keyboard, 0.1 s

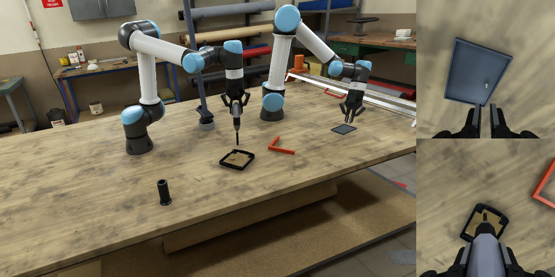R 88 442 1155, 0 100 -1, 99 0 -11, 32. L 696 612 1321, -25 93 -28, 75 1 -66, 11. Camera 684, -4 45 89, 100 9 0

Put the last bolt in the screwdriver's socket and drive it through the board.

R> x10 L> f1
